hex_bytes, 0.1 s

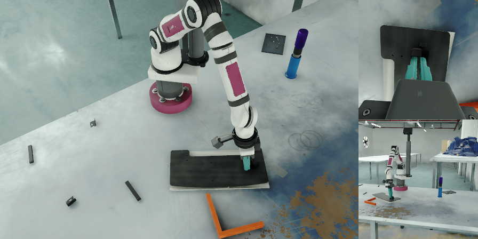R 167 825 507, 14 99 1, 1 1 -100, 5. Camera 857, -5 76 65, 100 6 0

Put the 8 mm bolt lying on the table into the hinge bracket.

800800800800800800C10
